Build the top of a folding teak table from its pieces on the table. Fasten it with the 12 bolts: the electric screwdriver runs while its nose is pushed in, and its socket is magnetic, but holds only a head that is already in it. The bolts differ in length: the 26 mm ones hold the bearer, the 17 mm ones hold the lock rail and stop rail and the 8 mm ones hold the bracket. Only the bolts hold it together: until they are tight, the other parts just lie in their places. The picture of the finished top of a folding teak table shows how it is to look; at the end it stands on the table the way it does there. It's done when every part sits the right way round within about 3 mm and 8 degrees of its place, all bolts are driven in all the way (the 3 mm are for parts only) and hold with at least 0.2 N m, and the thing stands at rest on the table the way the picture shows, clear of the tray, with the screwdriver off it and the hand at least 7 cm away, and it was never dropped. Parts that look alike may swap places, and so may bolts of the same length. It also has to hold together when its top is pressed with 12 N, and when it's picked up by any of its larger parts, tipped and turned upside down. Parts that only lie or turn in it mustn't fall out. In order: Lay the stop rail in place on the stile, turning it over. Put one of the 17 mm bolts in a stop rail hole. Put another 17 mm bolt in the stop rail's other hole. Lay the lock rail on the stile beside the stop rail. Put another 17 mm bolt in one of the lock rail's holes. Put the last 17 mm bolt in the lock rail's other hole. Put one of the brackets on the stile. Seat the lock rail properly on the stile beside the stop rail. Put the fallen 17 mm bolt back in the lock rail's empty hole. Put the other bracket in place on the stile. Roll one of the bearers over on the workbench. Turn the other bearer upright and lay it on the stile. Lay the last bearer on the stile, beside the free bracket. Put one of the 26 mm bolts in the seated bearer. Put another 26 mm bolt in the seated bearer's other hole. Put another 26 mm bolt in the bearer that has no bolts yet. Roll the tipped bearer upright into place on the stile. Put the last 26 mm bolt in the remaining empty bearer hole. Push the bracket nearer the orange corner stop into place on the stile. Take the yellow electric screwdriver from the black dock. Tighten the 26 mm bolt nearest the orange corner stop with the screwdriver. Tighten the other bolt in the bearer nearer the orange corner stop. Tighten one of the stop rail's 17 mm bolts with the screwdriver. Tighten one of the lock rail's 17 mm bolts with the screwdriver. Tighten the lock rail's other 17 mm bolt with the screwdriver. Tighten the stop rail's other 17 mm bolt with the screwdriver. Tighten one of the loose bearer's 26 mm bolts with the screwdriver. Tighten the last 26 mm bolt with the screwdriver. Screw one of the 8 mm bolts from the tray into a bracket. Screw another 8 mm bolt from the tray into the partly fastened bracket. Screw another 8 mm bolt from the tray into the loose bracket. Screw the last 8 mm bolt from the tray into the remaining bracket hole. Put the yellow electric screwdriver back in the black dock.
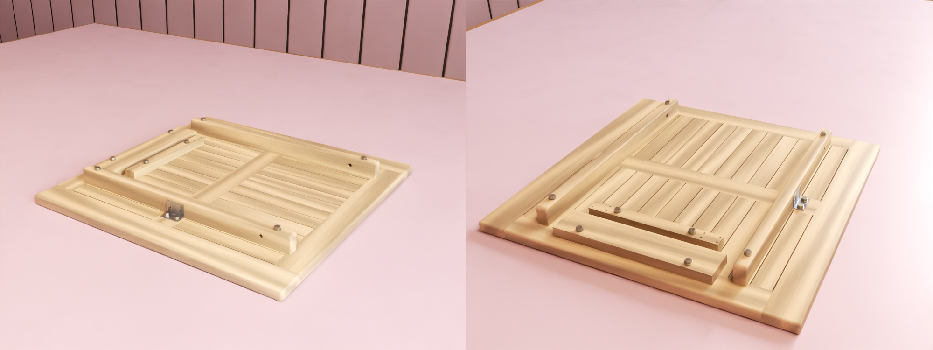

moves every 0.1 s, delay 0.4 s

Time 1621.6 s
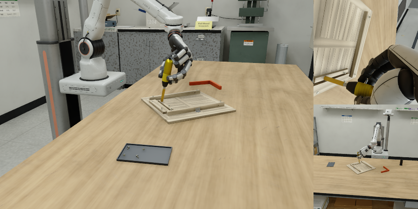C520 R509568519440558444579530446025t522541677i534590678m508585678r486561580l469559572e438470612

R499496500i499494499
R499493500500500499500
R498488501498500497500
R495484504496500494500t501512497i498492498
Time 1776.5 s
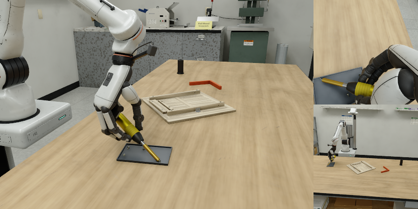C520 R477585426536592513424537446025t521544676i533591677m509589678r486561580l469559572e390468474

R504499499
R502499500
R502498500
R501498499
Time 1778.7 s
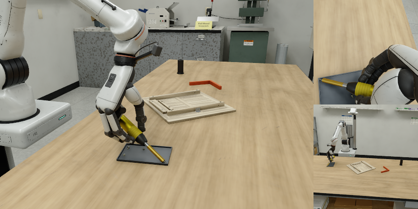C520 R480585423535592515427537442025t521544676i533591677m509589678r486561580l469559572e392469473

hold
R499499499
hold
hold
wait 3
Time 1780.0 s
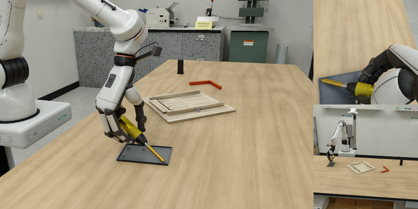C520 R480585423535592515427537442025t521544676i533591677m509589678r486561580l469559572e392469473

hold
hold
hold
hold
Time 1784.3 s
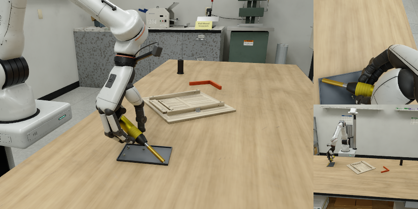C520 R480585423535592515427537442025t521544676i533591677m509590678r486561580l469559572e393469472

R502500498
Rt504523493
R502501498
R502501498499499499500
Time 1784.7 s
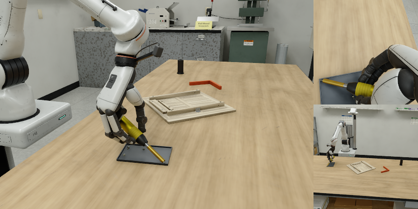C520 R480585423535592515427537443025t520544676i533591677m509590678r486561580l469559572e393469472

R501501498499498499500
R501501498499498499500
R500502497499498498500
R500502497499498498500
R501501497499498499500
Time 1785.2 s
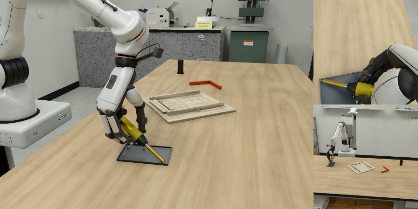C520 R480586422535592515427537442025t520544676i533591677m509590678r486561580l469559572e393469472

R502501497499498499500
R501501497499498499500
R501501498499498499500
Rm499488495
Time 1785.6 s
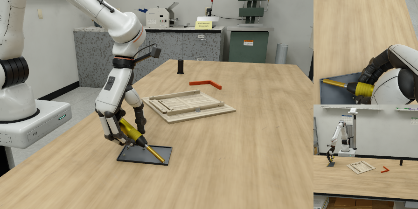C520 R480587422537592515430538440025t520544676i533591677m509590678r486561580l469559572e392469472

hold
hold
Rt505523493
hold
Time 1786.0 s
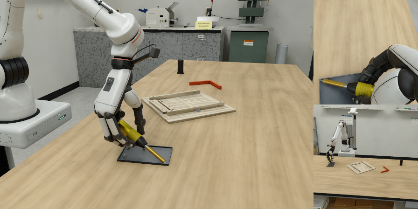C520 R479587421537592515432538438025t520544676i533591677m509590678r486561580l469559572e391469473

hold
Ri499489497
hold
hold
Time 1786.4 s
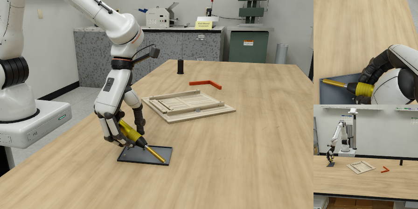C520 R479587421537592515432538437025t520544676i533591677m508590678r486561580l469559572e391469473

hold
hold
hold
hold
Rt506523493
hold
hold
hold
hold
hold
Ri498489497
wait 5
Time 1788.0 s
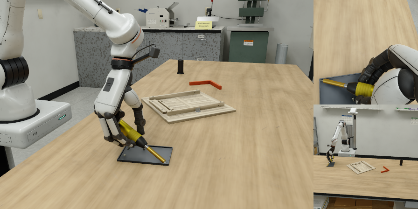C520 R479587421537592515432538437025t520544676i534591677m508590678r486561580l469559572e391468473

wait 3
R503500499500501500500
R504500499
R504499500500502501500
R504499500500502501500
R505500500500502501500
R505500500501502501500
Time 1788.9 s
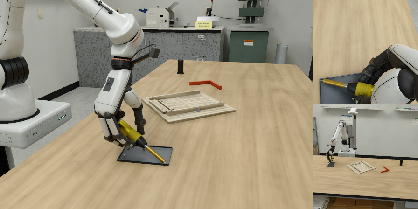C520 R480587421537592514431538438025t520544676i533591677m508590678r486561580l469559572e391469473

R504499500501503501500
R504499499
R504500499500502500500
hold
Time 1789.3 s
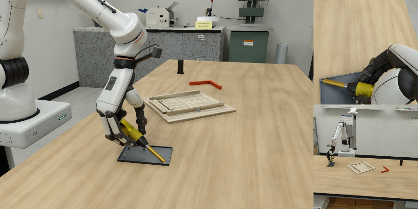C520 R481587422536592513429537440025t520544676i533591677m508590678r486561580l469559572e393469472

hold
hold
hold
hold
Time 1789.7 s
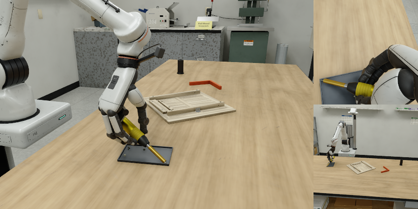C520 R481586423536593513426536443025t520544676i533591677m508590678r486561580l469559572e394470472

hold
hold
hold
hold
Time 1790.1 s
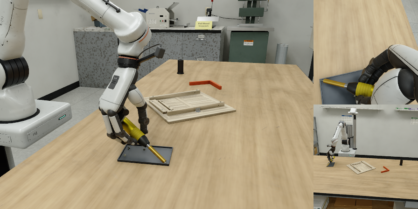C520 R482586423536593513426536444025t520544676i533591677m508590678r486561580l469559572e395470472

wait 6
Rt507523493
hold
hold
R502500497500499500500
R501501496499498499500
R500502496499497499500
R500502496499497499500
R500502496499497499500
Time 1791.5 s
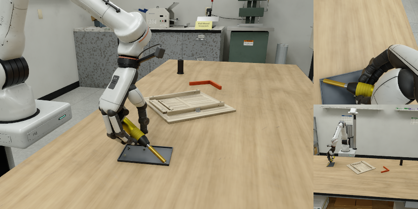C520 R482586423536593513426536444025t520544676i533591677m508590678r486561580l469559572e394470472

R500502496499497499500
R500502496499498499500
R501501496499498498500
R501501496500498499500
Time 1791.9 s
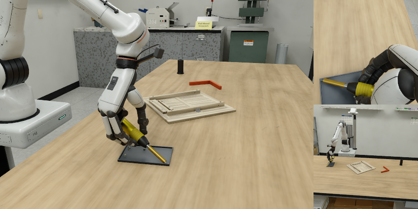C520 R481587422536592513428536441025t520544676i533591677m508590678r486561580l469559572e394470472

hold
hold
hold
hold
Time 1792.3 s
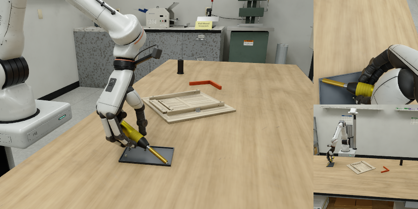C520 R481588421537592513431537438025t520544676i533591677m508590678r486561580l469559572e392469473

hold
hold
hold
hold
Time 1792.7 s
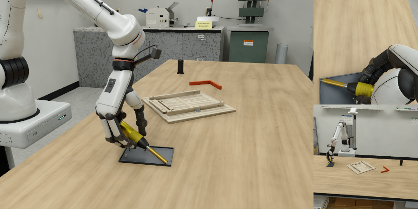C520 R481588421537592514432537437025t520544676i533591677m508590678r486561580l469559572e392469472

hold
Rm500488495
hold
hold
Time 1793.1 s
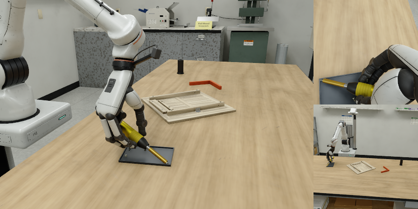C520 R481588421537592514432537437025t520544676i533591677m508590678r486561580l469559572e392469472

hold
hold
hold
hold
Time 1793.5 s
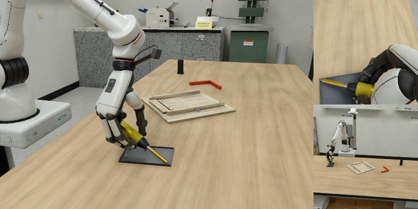C520 R481588421537592514432537437025t520544676i533591677m508590678r486561580l469559572e392469472

hold
hold
hold
hold
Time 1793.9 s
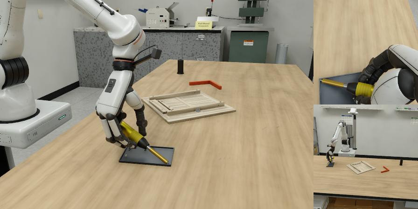C520 R481588421537592514432537437025t520544676i533591677m508590678r486561580l469559572e392469472

hold
hold
hold
hold
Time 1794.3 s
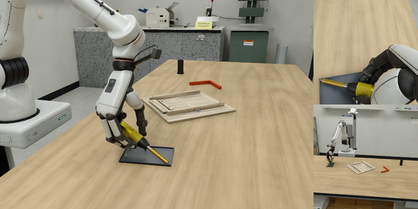C520 R481588421537592514432537437025t521544676i533591677m508590678r486561580l469559572e392469472

hold
hold
hold
hold
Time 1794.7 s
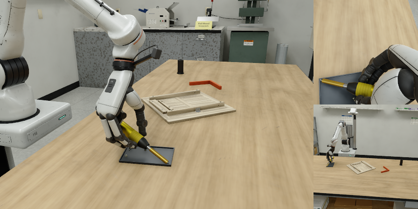C520 R481588421537592514432537437025t521544676i533591677m508590678r486561580l469559572e392469472

hold
Rt503523493m500489495
R499499501
R497498502
R496497503
R494496503
R493494503i499489497
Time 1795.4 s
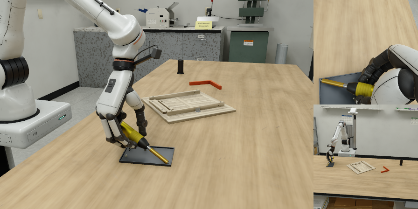C520 R481588421537592514432537437025t521544676i533591677m508590678r486561580l469559572e392469472

R493492504
R494489504
R494486504
R496490502
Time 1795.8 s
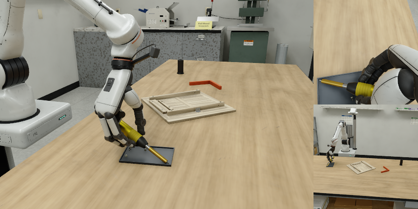C520 R479587422538592514432537437025t521544676i533591678m509590678r486561579l469559572e390468473

R498495501
hold
hold
hold
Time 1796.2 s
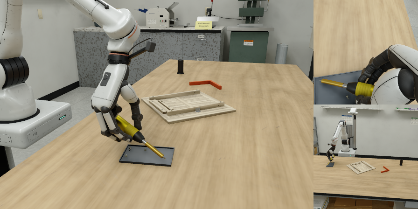C520 R477583423537592514432537437025t521544676i534591678m509590678r486561580l469559572e387467475

hold
hold
hold
hold
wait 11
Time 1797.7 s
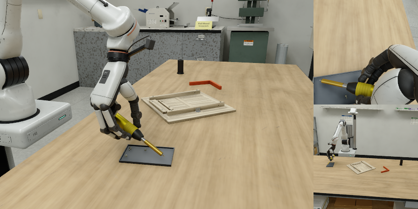C520 R477582424537592514432537437025t521544676i534591678m509590678r486561580l469559572e386467475

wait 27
Rt503525493i498488497m499487495
R500497503499499501500t504532489i498485495m499484493
R502494507498497502500t504533488i497484495m499483493
R504491514497494503500t504533487i497482494m500481492
R506489520497491505500
R508486526496488507500t504533488
R510485530495486508500
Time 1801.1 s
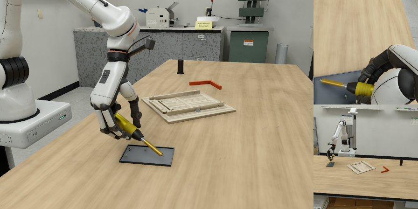C520 R477582424537592514432537437025t521545676i534591678m508590678r486561580l469559572e386467475

R512485531495486508500i498482495
R512486532495485508500
R512487532495485508500
R511488532495486508500
